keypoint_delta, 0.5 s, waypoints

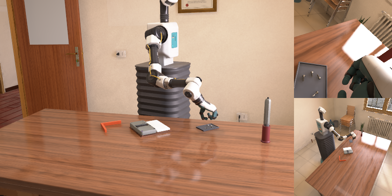R 337 589 1712, 2 99 10, 100 -2 -2, 4, tips 17 33 106, 18 61 108, 6 43 74, -9 40 66, -21 39 60. Base. Camera 653, -1 25 97, 100 4 0

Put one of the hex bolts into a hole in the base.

R516529560511501479511497449t500500500i500500500m500501501r500500500l500500500
